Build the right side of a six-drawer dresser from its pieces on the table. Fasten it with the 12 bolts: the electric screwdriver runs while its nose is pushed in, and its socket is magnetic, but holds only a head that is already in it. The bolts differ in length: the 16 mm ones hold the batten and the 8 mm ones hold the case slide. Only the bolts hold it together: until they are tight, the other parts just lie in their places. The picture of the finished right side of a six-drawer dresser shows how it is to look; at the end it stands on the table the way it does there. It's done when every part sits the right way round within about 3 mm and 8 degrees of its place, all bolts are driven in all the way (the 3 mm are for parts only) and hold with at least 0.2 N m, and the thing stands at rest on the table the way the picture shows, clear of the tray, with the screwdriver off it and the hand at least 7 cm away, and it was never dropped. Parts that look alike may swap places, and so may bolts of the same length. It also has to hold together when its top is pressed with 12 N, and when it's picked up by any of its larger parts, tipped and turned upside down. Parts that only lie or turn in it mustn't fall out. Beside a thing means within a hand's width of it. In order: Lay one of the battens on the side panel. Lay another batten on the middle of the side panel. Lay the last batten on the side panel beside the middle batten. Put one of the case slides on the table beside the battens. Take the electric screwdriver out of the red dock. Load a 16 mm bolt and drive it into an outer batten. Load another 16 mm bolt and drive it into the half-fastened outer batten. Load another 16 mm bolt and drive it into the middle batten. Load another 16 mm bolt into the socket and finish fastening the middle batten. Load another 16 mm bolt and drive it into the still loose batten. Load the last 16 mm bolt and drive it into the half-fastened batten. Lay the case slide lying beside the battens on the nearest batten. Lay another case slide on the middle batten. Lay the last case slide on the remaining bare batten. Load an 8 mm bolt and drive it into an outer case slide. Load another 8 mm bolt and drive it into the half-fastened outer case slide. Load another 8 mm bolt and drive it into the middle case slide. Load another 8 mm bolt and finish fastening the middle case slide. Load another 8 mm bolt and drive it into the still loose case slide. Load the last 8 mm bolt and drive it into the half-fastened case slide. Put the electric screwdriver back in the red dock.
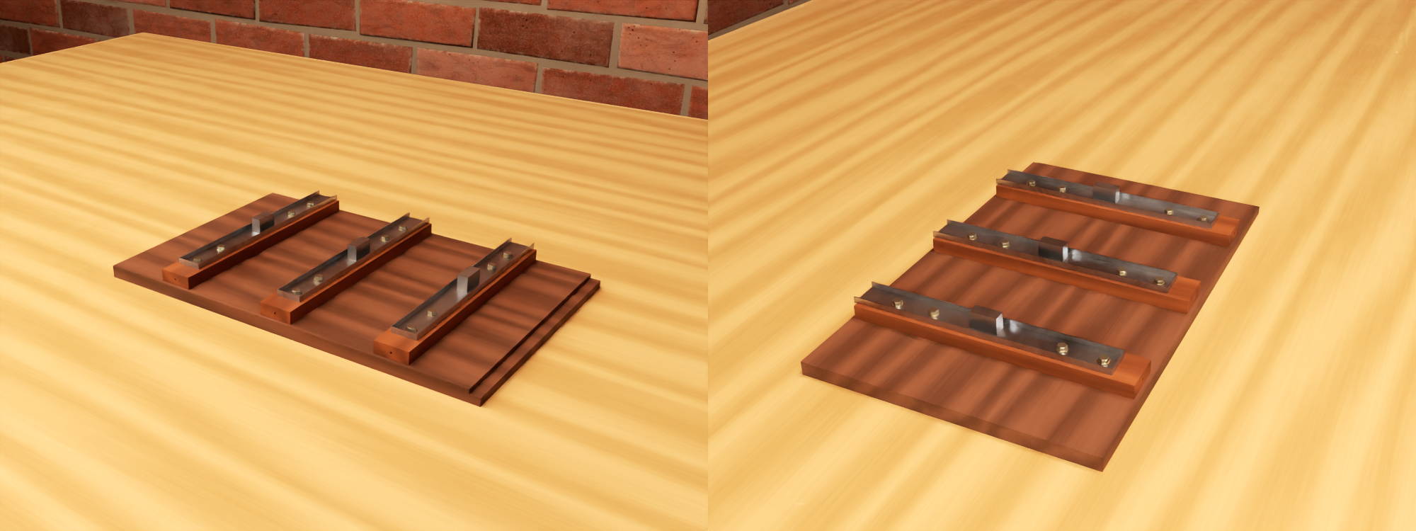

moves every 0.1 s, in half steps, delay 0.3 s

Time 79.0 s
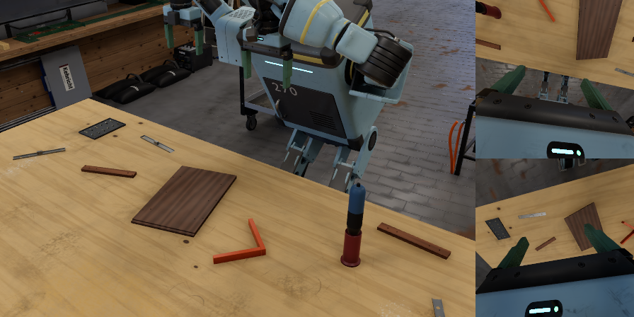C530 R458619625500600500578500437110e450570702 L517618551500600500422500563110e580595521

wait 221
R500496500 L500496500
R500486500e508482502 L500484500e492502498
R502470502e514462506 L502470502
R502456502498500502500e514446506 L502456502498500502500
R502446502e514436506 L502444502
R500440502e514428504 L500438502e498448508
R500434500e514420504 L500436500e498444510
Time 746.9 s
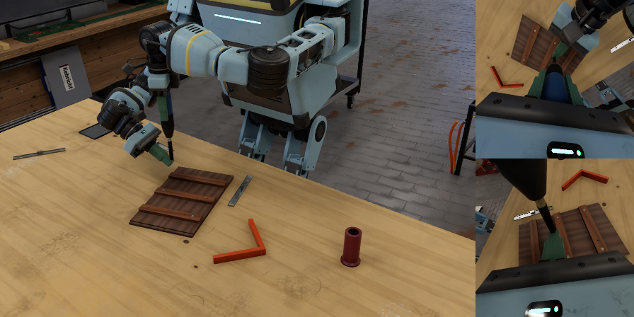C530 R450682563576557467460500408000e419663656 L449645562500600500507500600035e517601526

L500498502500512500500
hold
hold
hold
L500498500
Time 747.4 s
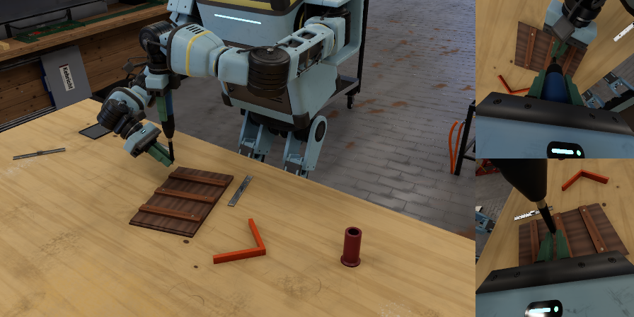C530 R450682563576557467460500408008e419663656 L450645562500600500524500597035e517601526

R498500502
R494498504
R482494512502502500500
R468490520506506500500
R460492531516512498500 L506500504500502500500
R455494541528518498500 L516504506500506500500
R455500551538526499500 L532512512500514500500
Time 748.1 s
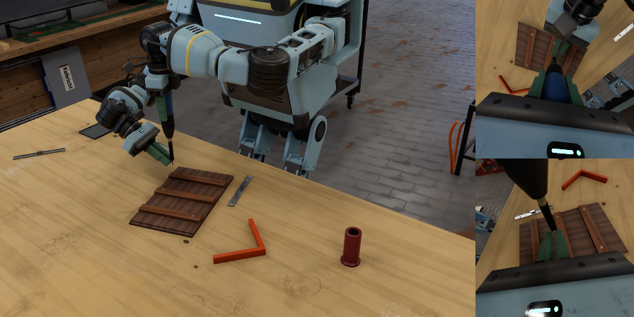C530 R447681564575557467459501409008e417662658 L450645562500600500524500597035e517601526

R459506557544534497500 L546520517500520498500e526508484
R459512561546538497500 L560526523500524498500
R457512559546540499500 L568528527500528500500
R457512559548542499500 L572532529500530500500
R459514561546542499500 L572534529500530498500
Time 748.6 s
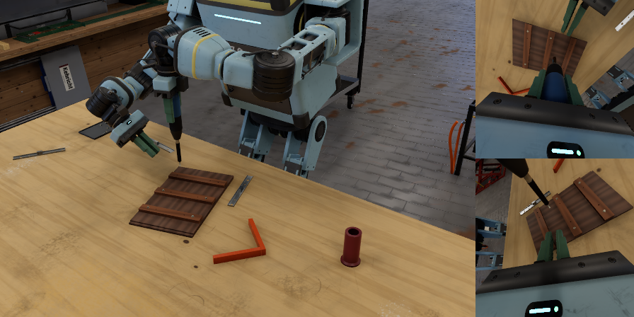C530 R436680576570564469442526423008e412659668 L456648565500600500533500594035e520603524

R459514563544544501500e489486552 L562532525500526498500
R459514563542546501500 L548532519500522498500
R457514561542548501500 L532530512500514498500
R457512559540548501500 L518526506500506500500
R459514559538548503500 L508520502502502500500
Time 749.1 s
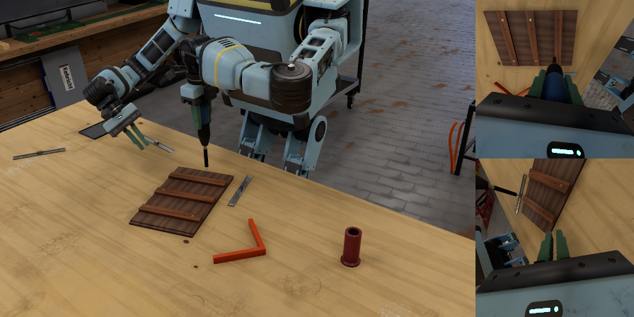C530 R424684595558577473419553475008e407654686 L476658572501600500559500581035e531610519

R459514561538550503500 L502512500
R459512561536552503500 L500506502
R459510561534552504500 L500502500
R455510561532554504500e499470548 L500500500
R455508561530554504500
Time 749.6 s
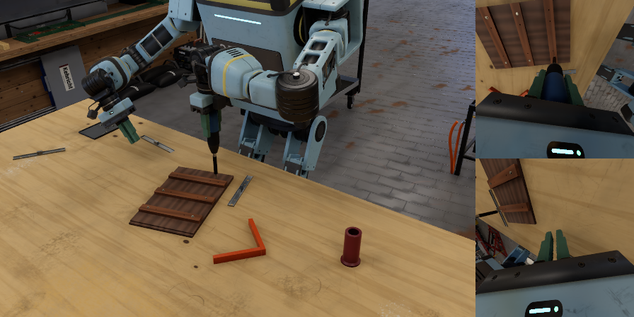C530 R413688612546586479421551534008e405646700 L479664573501600500562499578035e533613519

R457508563528556506500
R457510563528556508500
R457510561526556508500
R459510559524556508500
R457510561522558508500e505464538
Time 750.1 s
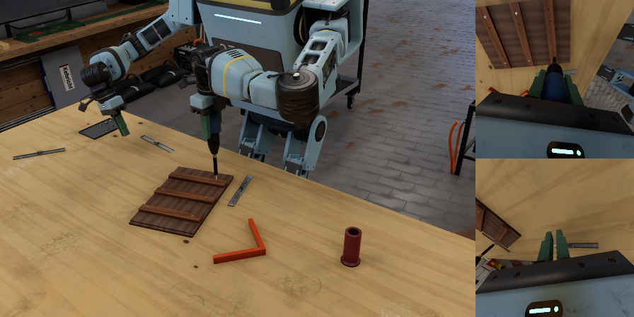C530 R401691629532593484450531581008e405636713 L479665573501600500562499578035e534613519

R457510563520558510500
R459510563518558510500
R457508561516558510500
R457508563516560512500e518480532
R457508565514560514500
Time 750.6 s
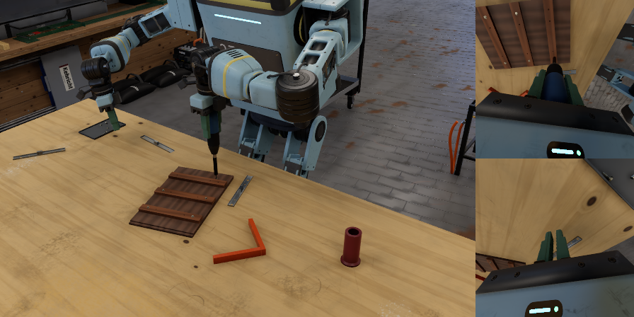C530 R391693645519598490494511599008e406628722 L479665573501600500562499578035e534613519

R461512559512554512500
R467518550510546510500
R476524534506534508500
R486526520504522506500
R492522510502510504500
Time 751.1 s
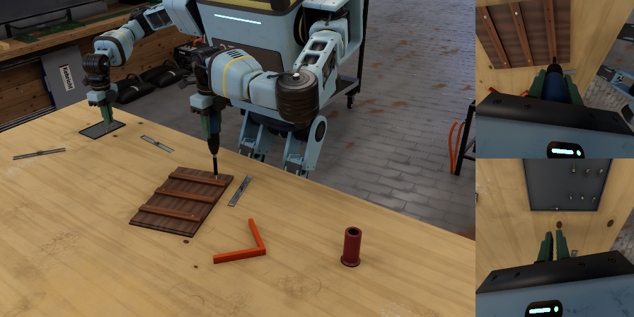C530 R380695662505600497547501588008e411623731 L479665573501600500562499578035e534613519

R498516502
R500508498
R500504498
hold
hold
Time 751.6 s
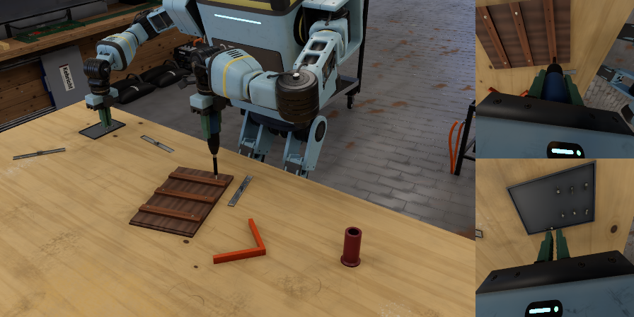C530 R376702667500600499562501578008e414627732 L479665573501600500562499578035e534613519

hold
hold
hold
hold
hold
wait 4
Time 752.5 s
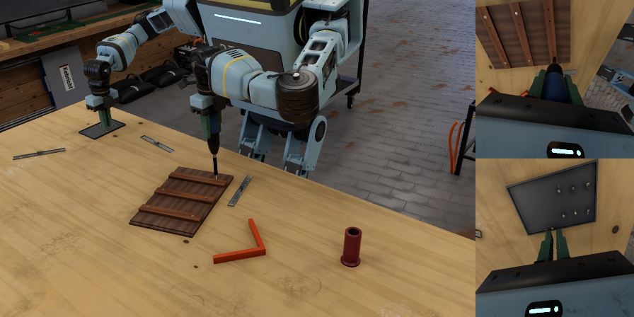C530 R376702667500600499562501578008e414627731 L479665573501600500562499578035e534613519

hold
hold
hold
hold
hold
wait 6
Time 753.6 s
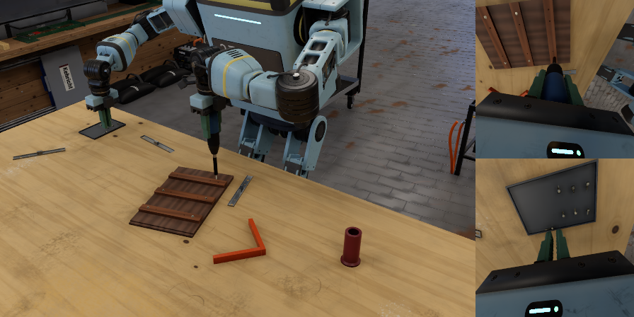C530 R376702667500600499562501578008e414627731 L479665573501600500562499578035e534613519

hold
hold
hold
hold
hold
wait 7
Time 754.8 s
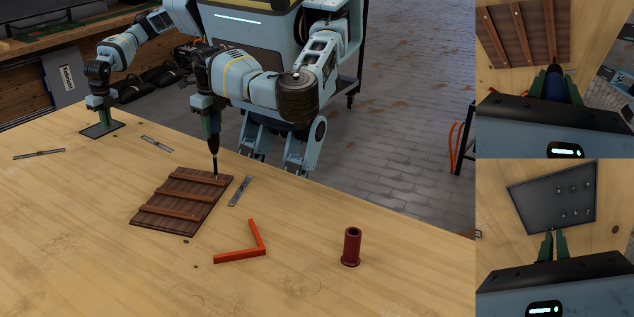C530 R376702667500600499562501578008e414627731 L479665573501600500562499578035e534613519

hold
hold
L502500498
L504502494
L504504494
L504506496
L502506496
L500506498
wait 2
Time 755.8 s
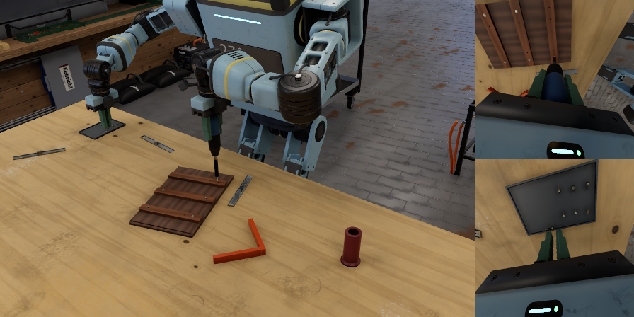C530 R376702667500600499562501578008e414627731 L480666572501600500562499578035e535614518

hold
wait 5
L502502500
L504500500
hold
L502500500
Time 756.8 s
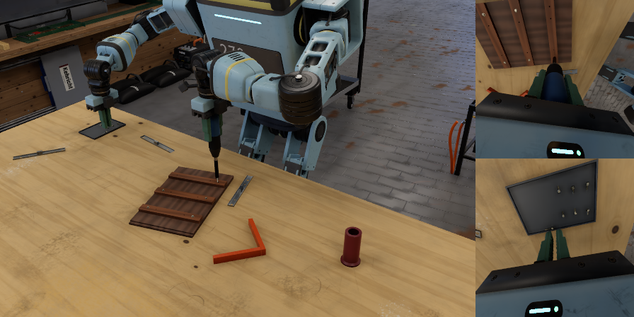C530 R376702667500600499562501578008e414627731 L480667572501600500562499578035e535614518

L500498502
L498498502
L496498502
L496498498
L498500496
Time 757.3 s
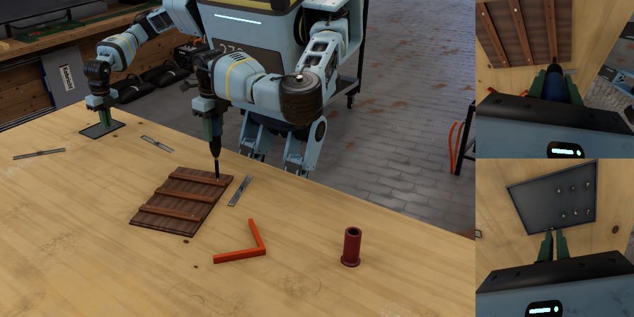C530 R376702667500600499562501578008e414627731 L480667572501600500562499578035e535614518

L500498494
L502498496
L504500498
L506500502
L504500504
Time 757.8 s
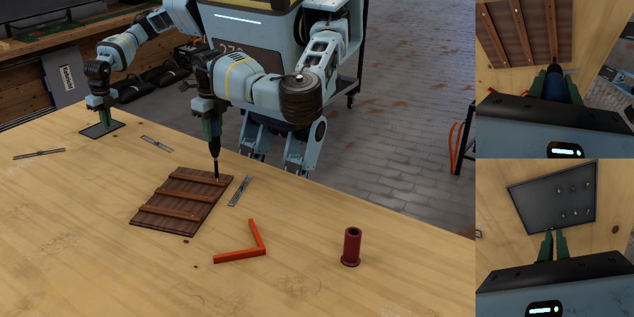C530 R376702667500600499562501578008e414627732 L480667572501600501562499578035e535614518

L502500506
L498500506
L496498504
L496498500
L496498498
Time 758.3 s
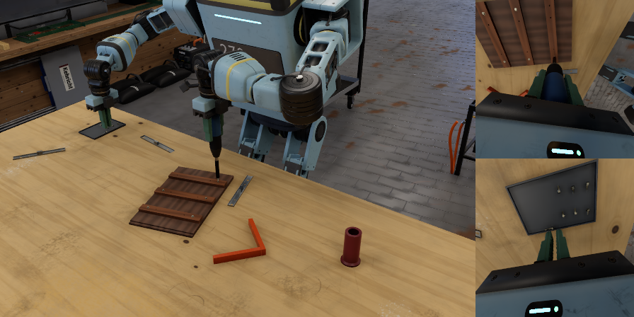C530 R376702667500600499562501578008e414627731 L481667572501600500562500578035e536614518

L500498498
L502498498
L502502498
L500504500
hold
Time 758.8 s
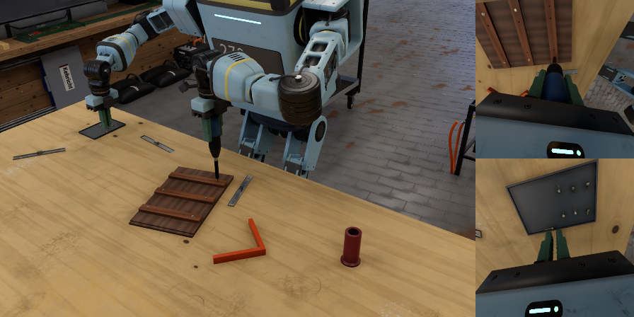C530 R376702667500600499562501578008e414627731 L480667572501600500562499578035e535615518

hold
hold
hold
Le508558514
hold
hold
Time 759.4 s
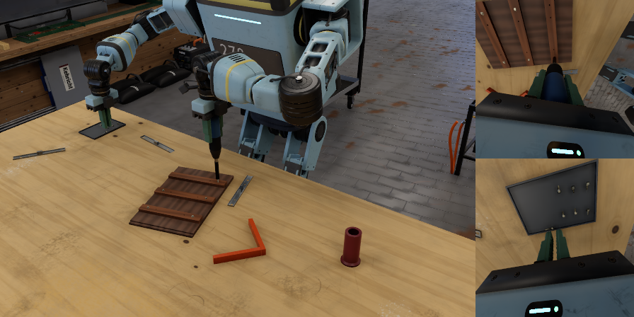C530 R376702667500600499562501578008e414627731 L480668572501600500562499578035e535615518

hold
R500500502 L500502500
L500508500
L500510500
L500510500
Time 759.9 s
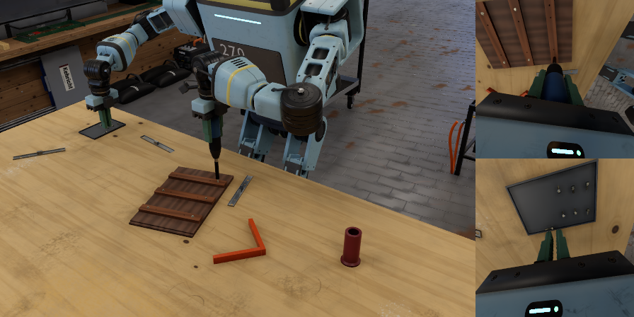C530 R376702667499600499562501578008e414627732 L480668572501600500562499578035e536622520

L500508500
hold
hold
hold
Le504512504
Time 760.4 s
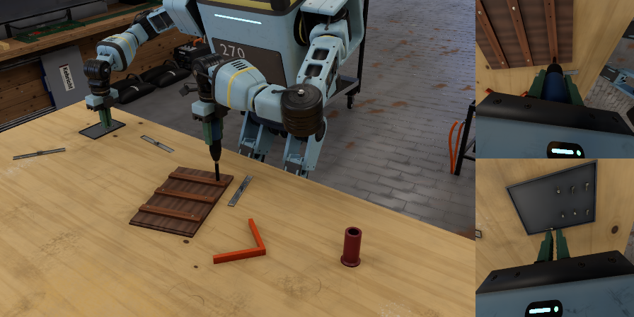C530 R376702667500600499562501578008e414627732 L480669572501600500562499578035e537623520

L500506500
L500508500
hold
hold
hold
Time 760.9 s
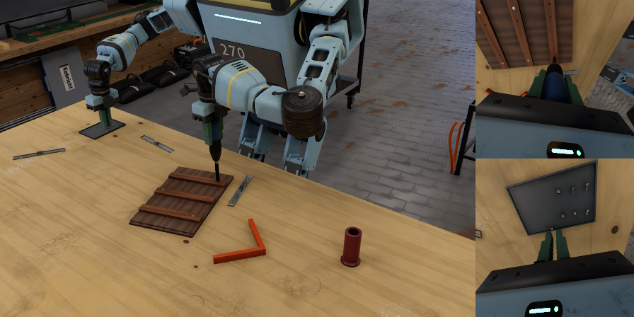C530 R376702667500600499562501578008e414627732 L480670572501600500562499578035e537625521

L500506500
hold
hold
L500506500
hold
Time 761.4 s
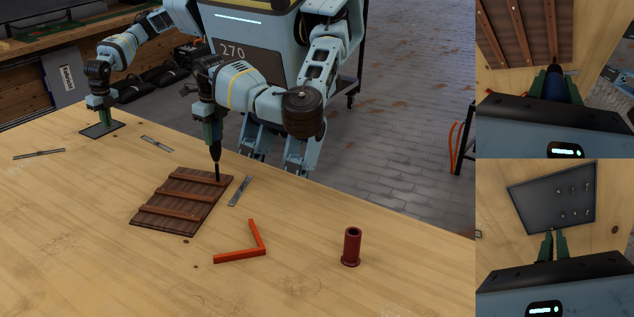C530 R376702667500600499562501578008e414627732 L480670572501600500562499578035e537625521

hold
L500508500
hold
hold
hold
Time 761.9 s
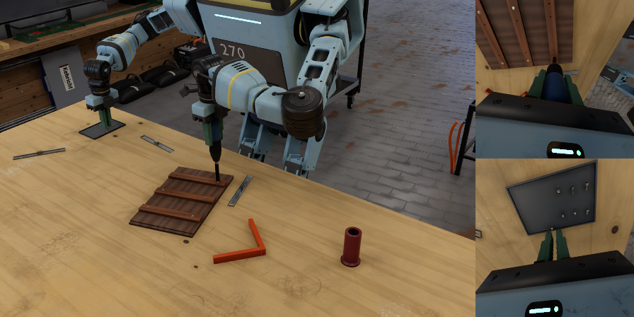C530 R376702667500600499562501578008e414627732 L480670572501600500562499578035e537625521

hold
hold
hold
L500508502
hold
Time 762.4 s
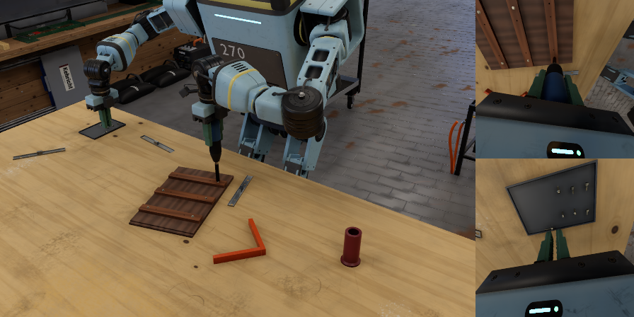C530 R376702667500600499562501578008e414627732 L480670572501600500562499578035e537625521

L500506500
hold
L500506500
hold
hold
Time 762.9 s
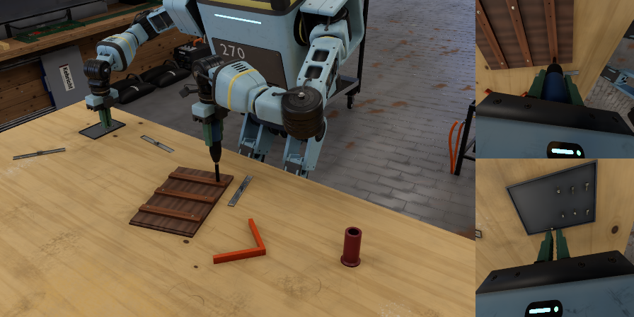C530 R376702667500600499562501578008e414627732 L480671572501600500562499578035e537625521

hold
hold
L500508500
hold
hold
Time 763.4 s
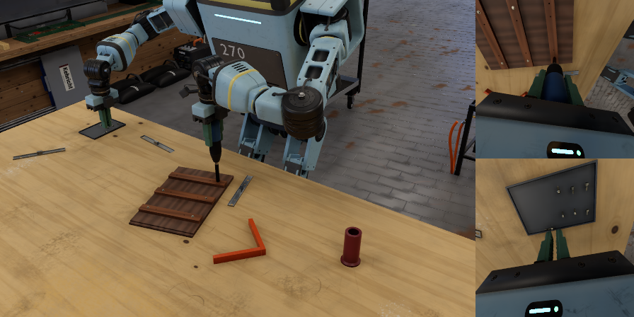C530 R376702667500600499562501578008e414627732 L480671572501600500562499578035e537625521

hold
hold
hold
hold
hold
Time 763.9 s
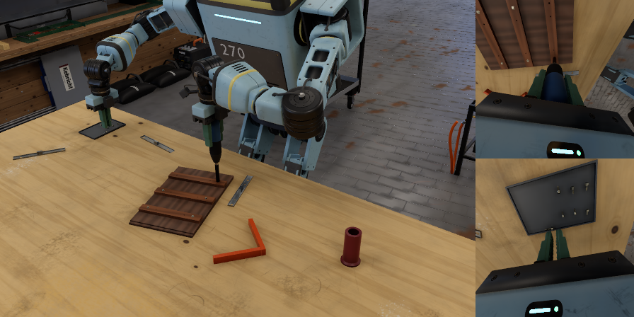C530 R376702667500600499562501578008e414627732 L480671572501600500562499578035e537625521

L498508500
L498506500
L500500500
L500498502
L500498502
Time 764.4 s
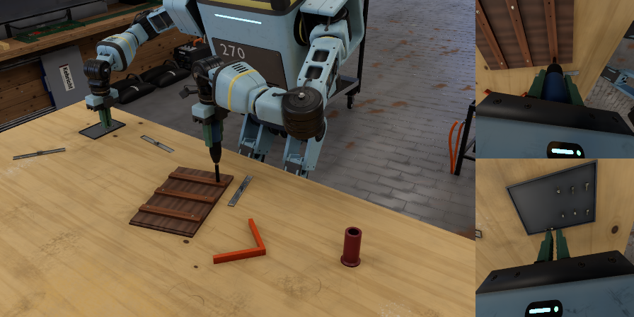C530 R376702667499600499562501578008e414627732 L480671572502600500562499578035e537625521

L500498502
L500498500
hold
hold
hold
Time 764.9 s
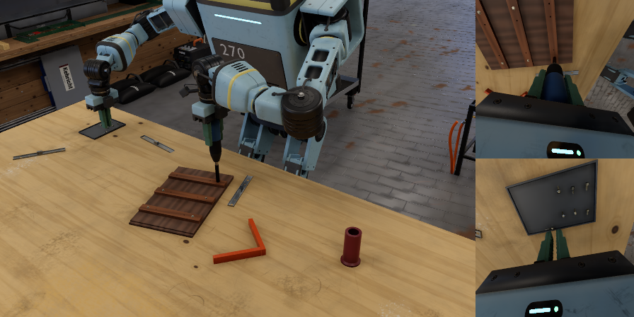C530 R376702667500600499562501578008e414627732 L481670572501600500562499578035e537625521

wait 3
L500498502
L502500504
L502502504
L496502502
L492502498
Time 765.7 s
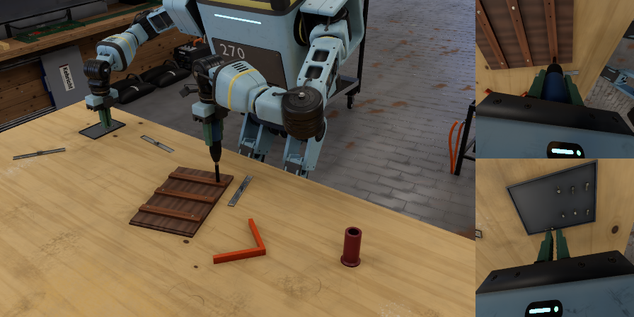C530 R376702667500600499562501578008e414627732 L481670572501600500562499578035e537625521

L500502498
L506502500
L502502504
L494502504
L496502498
